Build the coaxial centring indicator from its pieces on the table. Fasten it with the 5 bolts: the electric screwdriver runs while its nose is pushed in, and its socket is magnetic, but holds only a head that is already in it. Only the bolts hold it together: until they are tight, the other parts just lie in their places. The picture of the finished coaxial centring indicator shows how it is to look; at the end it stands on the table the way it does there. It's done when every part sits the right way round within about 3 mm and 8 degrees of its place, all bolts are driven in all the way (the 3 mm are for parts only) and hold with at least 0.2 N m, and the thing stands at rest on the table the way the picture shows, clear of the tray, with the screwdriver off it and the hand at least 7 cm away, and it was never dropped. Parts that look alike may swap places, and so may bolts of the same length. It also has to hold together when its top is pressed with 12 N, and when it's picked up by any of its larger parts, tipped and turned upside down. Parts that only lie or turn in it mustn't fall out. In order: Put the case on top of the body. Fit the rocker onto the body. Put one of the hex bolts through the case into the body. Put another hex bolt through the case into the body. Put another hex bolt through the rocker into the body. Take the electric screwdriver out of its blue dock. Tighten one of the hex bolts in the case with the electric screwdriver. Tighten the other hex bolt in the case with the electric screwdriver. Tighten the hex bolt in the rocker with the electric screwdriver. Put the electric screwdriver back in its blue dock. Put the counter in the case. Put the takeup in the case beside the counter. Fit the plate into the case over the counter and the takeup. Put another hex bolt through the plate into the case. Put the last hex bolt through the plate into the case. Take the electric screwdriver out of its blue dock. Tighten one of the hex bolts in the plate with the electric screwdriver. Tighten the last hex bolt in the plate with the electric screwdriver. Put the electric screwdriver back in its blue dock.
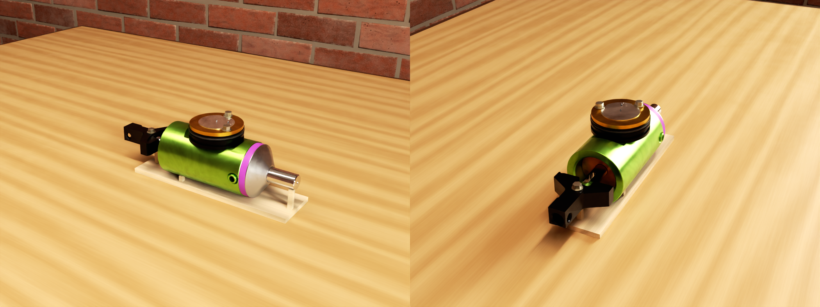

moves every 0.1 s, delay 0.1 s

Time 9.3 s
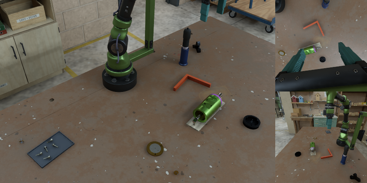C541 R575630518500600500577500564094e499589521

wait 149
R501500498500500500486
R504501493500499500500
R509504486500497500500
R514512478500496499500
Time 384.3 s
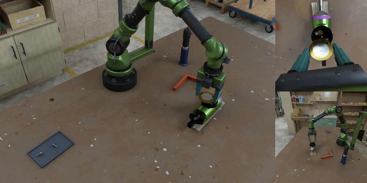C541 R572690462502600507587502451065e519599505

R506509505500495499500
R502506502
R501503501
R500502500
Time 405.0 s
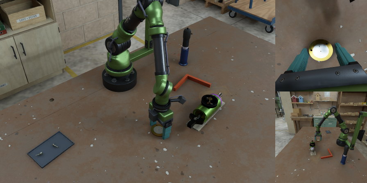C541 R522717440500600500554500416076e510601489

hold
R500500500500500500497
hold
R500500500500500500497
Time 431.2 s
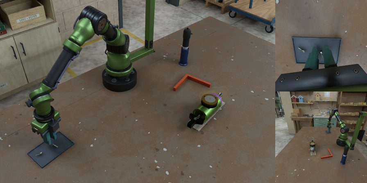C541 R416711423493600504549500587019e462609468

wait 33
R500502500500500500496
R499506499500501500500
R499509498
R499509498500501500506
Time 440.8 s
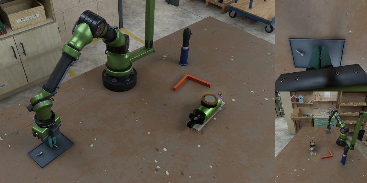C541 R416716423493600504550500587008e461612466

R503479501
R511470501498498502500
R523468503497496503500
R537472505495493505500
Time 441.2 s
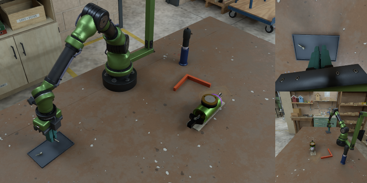C541 R421705423491600501548503588008e466604473

R547479506494491506500
R552484504494490507500
R552487502494490508500
R552489499493489509500
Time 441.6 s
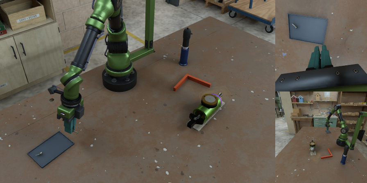C541 R442698425480598490534516593008e479594486

R552490496493489509500
R551491494493489510500
R551492494493489511500
R553492494493488512500
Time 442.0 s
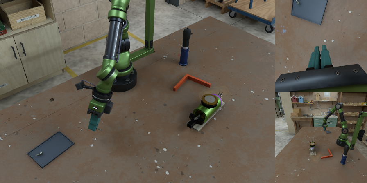C541 R464694423469592476514530594008e489591496

R554491496494488512500
R554490499494489513500
R554490502494489513500
R554491505494489514500e529505513
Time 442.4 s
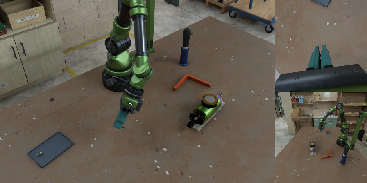C541 R487690422457582462492539592008e499591501

R553492508495490514500
R553492512495490515500
R552492516496490515500
R550492519496491516500
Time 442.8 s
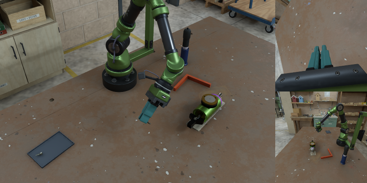C541 R509686427447568449470541586008e511595507

R548492521496492516500
R548492524496492516500
R547491528497492516500
R546491530497493517500
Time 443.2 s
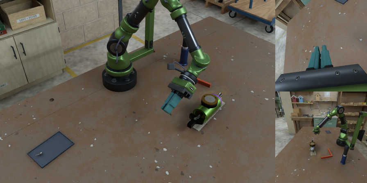C541 R530682437440552439450536579008e523601514

R545492531497494517500
R544494532497495517500
R544495532497495517500e527527514
R544498530497496516500e525529508
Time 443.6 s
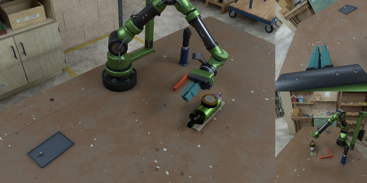C541 R549679451435533432436524573008e535611522

R545499526498497515500e526533505
R548501523498497515500e528540506
R548504521498498513500e527547507
R543510518498499512500
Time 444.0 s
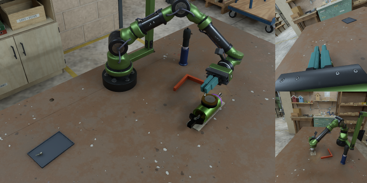C541 R569680461432517429430512570008e547628525

R534513513499499509500
R520513507499499506500
R508510502
R502507500
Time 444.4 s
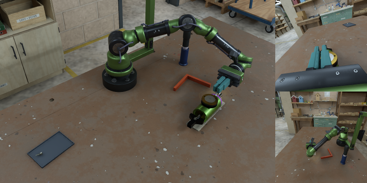C541 R579685465431510428428506569008e553644528

R500504500
R500503499
hold
hold
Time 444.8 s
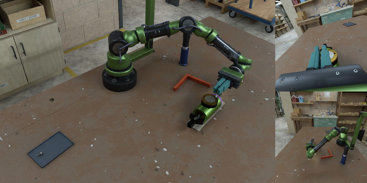C541 R579686465431510428428506569008e553645527

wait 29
R499501501
R499501501499500500500
R499501501
hold
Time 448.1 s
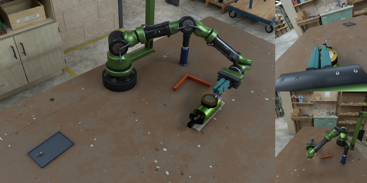C541 R579687466431509428428507569008e553645528

hold
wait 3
R500501500
R500502500501500501500
R501503499
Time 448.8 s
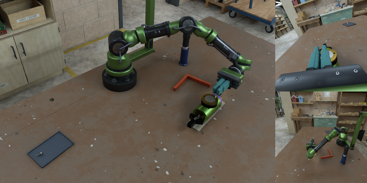C541 R579687466431509428428506569008e553645528

R501503499
R500502499501500500500
hold
R500500500
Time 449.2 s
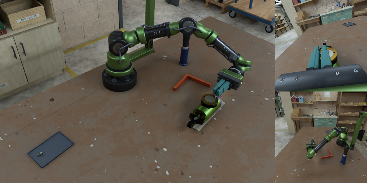C541 R579688465431510428428505569008e553645527

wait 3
R500501500
R500503500
R500504500
R500504500
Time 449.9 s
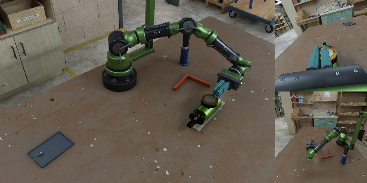C541 R579689465431510428428505569008e553646527

R500504500
R500503500500500500515
R500501500500500500505
hold
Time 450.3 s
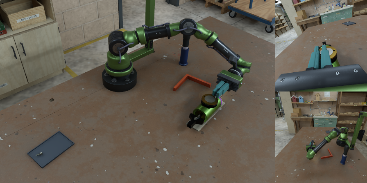C541 R579690465431510428428505569008e554647527

hold
hold
hold
hold
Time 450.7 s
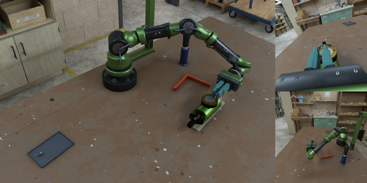C541 R579690465431510428428505569013e553647527

hold
hold
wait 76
R500499500
R500493500
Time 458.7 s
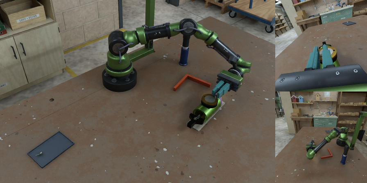C541 R579690465431510428428505569013e553647527

R500485499500500500506
R493481496498500496500
R485481493496501491500
R475485488495502487500e485458489
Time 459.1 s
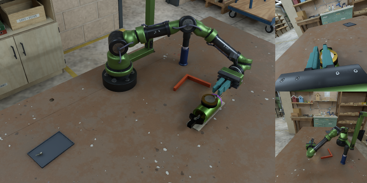C541 R577684464432511428428509569019e551638527

R468491485494503483500
R463495483493503480500
R461497482492504478500
R459498479491506477500
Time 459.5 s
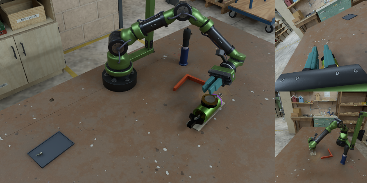C541 R563680458433522429436533570019e542619520

R458500476491508475500
R458502475491509473500
R459504475490511472500
R460506473490513471500
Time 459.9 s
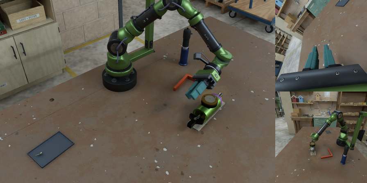C541 R545681448436537432462562569019e529606512

R461507472490514471500
R462508473491515471500
R462508474491516471500
R460508476491518472500
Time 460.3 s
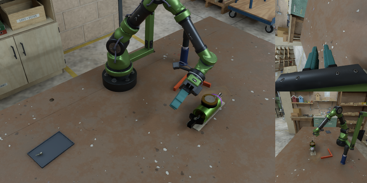C541 R528684436442554439507578562019e517598505

R458508478492520473500
R457508480493520473500
R456507482494521474500
R455507485494522475500
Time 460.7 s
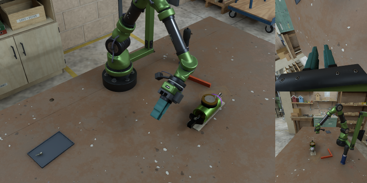C541 R510687427450569448553572544019e505593502

R455508487495523476500
R454508489496524477500
R452507489497525478500
R452507491498526479500
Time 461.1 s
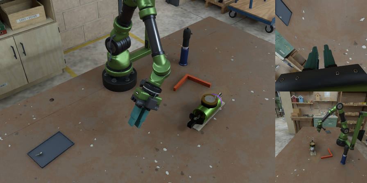C541 R491691422460581458586550514019e495591499

R451506492498527480500
R450505493499528481500
R449505494500528481500
R450506496501528482500
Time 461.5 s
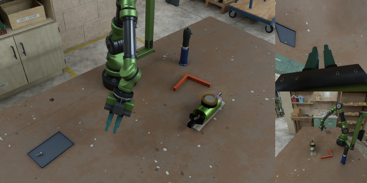C541 R469693418471591471594522476019e486591494

R450507496502529484500
R451508496503528486500
R451509495503527487500
R451510494504526489500
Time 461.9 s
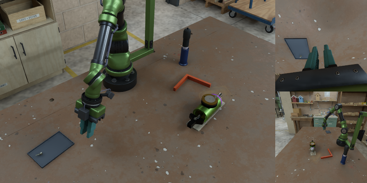C541 R448696416483597483579503439019e477595484

R451512493505526490500
R451514493505525491500
R451515493505523492500
R456517494504520493500
